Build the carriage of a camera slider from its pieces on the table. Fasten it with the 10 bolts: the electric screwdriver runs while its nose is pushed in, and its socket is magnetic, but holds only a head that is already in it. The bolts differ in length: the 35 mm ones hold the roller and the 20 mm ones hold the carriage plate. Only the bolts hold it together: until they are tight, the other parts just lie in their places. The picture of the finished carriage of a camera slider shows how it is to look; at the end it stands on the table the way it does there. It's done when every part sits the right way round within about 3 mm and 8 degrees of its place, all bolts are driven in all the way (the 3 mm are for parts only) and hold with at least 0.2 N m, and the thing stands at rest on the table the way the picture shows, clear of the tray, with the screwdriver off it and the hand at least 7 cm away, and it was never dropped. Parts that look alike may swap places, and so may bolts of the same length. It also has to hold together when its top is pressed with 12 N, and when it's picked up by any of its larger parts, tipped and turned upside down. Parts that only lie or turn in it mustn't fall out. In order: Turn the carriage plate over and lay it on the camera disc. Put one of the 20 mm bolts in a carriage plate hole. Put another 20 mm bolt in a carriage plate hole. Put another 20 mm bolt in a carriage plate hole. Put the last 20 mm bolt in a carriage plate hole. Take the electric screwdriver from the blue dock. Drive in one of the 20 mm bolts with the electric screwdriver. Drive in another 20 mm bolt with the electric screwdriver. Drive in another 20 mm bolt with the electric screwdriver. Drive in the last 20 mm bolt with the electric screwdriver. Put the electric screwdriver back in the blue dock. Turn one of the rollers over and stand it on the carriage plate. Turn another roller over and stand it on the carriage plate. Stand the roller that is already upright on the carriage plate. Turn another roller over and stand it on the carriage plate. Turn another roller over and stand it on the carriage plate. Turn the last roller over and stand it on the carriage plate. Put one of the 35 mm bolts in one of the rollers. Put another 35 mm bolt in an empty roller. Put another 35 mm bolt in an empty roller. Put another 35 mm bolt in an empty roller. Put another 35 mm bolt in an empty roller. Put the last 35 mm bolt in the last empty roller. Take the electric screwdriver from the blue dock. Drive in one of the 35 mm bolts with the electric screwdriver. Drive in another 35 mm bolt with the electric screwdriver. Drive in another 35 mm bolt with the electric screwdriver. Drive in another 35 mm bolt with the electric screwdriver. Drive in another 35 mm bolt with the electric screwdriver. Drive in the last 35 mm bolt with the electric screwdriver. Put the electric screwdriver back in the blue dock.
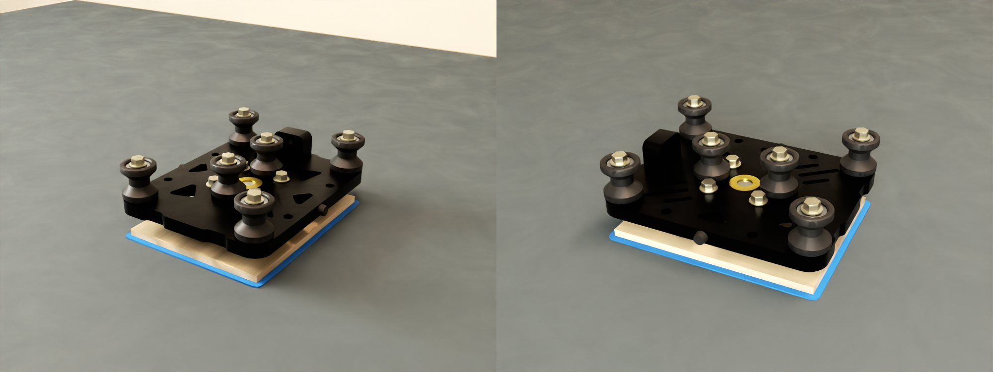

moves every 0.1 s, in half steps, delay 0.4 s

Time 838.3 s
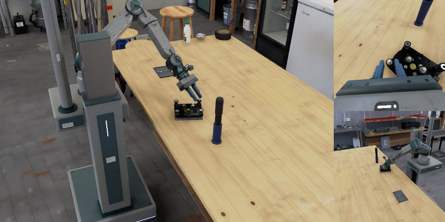C532 R541739648552570452430502428029e454640715

hold
R500498500498500502471
hold
R500500500500500500500
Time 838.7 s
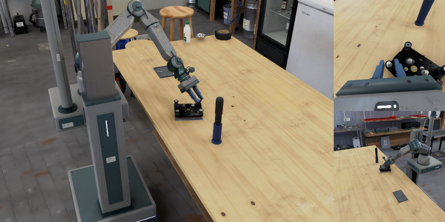C532 R542741647552570452430502428029e456641714

R500500500
hold
R502500500
R504500498
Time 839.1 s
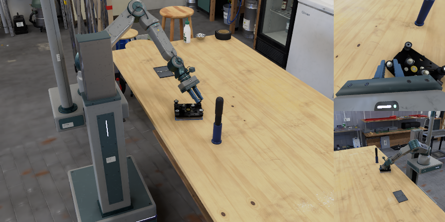C532 R542741647551570451430501428023e456641714

R500500500
R496500502
R498500500
hold
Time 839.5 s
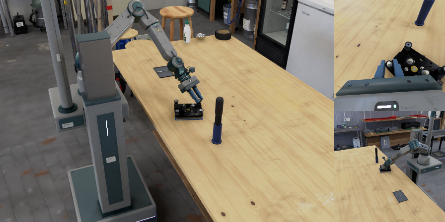C532 R542741647552570451430502428023e457641714

hold
R500500502
hold
R498500500
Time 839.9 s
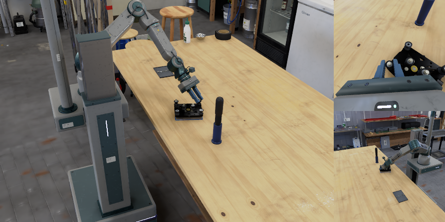C532 R542741647552570451430502428023e456642714

R500500500
R502500500
hold
hold
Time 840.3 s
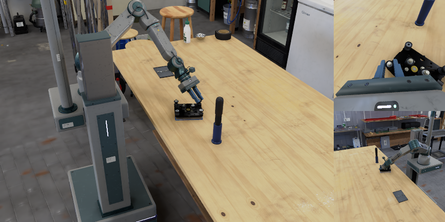C532 R543741647552570451430502428023e457642714

hold
hold
hold
hold
